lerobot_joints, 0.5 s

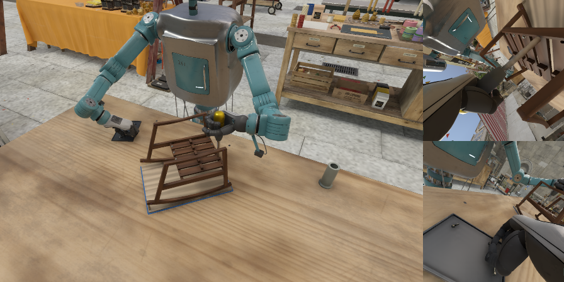R joints 69 17 -56 54 95 -91 -81, 518 -103 -2, -20 3 -98, -35 93 10, 0, tips 18 40 105, 19 54 106, 6 44 63. L joints 51 35 7 70 115 -96 -154, 598 310 249, 77 -63 -4, 63 77 -1, 0, tips 35 -63 103, 20 -36 69, 5 -35 69. Torso joints 217. Base. Camera 1086 590 678, -68 -34 -65, -46 89 1
{"right_j1.pos": 68.7, "right_j2.pos": 17.3, "right_j3.pos": -55.8, "right_j4.pos": 53.6, "right_j5.pos": 95.2, "right_j6.pos": -91.5, "right_j7.pos": -80.6, "right_grip.pos": 0, "right_thumb_x.pos": 18.2, "right_thumb_y.pos": 40.0, "right_thumb_z.pos": 104.9, "right_index_x.pos": 19.0, "right_index_y.pos": 54.4, "right_index_z.pos": 106.2, "right_middle_x.pos": 6.1, "right_middle_y.pos": 44.0, "right_middle_z.pos": 63.4, "left_j1.pos": 50.5, "left_j2.pos": 35.1, "left_j3.pos": 7.4, "left_j4.pos": 69.8, "left_j5.pos": 114.5, "left_j6.pos": -95.7, "left_j7.pos": -153.8, "left_grip.pos": 0, "left_thumb_x.pos": 35.4, "left_thumb_y.pos": -62.9, "left_thumb_z.pos": 103.0, "left_index_x.pos": 19.9, "left_index_y.pos": -35.9, "left_index_z.pos": 69.5, "left_middle_x.pos": 5.3, "left_middle_y.pos": -35.4, "left_middle_z.pos": 68.5, "t1.pos": 216.8, "forward.pos": 0.0, "left.pos": 0.0, "turn_left.pos": 0.0}

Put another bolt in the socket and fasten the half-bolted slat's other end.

{"right_j1.pos": 68.8, "right_j2.pos": 17.3, "right_j3.pos": -55.8, "right_j4.pos": 53.5, "right_j5.pos": 95.2, "right_j6.pos": -91.5, "right_j7.pos": -80.5, "right_grip.pos": 0, "right_thumb_x.pos": 18.4, "right_thumb_y.pos": 43.2, "right_thumb_z.pos": 103.4, "right_index_x.pos": 19.6, "right_index_y.pos": 51.0, "right_index_z.pos": 105.0, "right_middle_x.pos": 6.1, "right_middle_y.pos": 43.9, "right_middle_z.pos": 63.3, "left_j1.pos": 50.2, "left_j2.pos": 34.9, "left_j3.pos": 7.6, "left_j4.pos": 69.5, "left_j5.pos": 114.5, "left_j6.pos": -95.9, "left_j7.pos": -154.5, "left_grip.pos": 0, "left_thumb_x.pos": 34.4, "left_thumb_y.pos": -64.5, "left_thumb_z.pos": 102.5, "left_index_x.pos": 22.5, "left_index_y.pos": -45.9, "left_index_z.pos": 55.4, "left_middle_x.pos": 5.8, "left_middle_y.pos": -47.4, "left_middle_z.pos": 58.4, "t1.pos": 216.5, "forward.pos": 0.0, "left.pos": 0.0, "turn_left.pos": 0.0}
